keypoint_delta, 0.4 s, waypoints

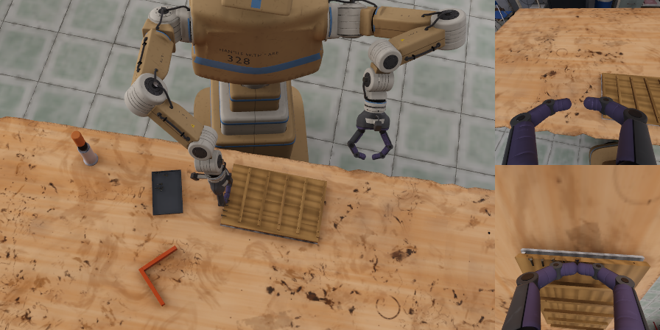R -24 1716 575, 23 97 -10, 19 5 98, 0, tips 0 -8 130, 0 6 131. L 384 1509 614, -3 67 -74, -100 0 4, 17, tips 0 17 130, 0 -16 130. Base. Camera 1742, 2 93 37, 100 -2 0

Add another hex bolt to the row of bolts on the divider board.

R502502499t500501500i500496498 L500500500495500500504500500t500500500i500501500 B500500500
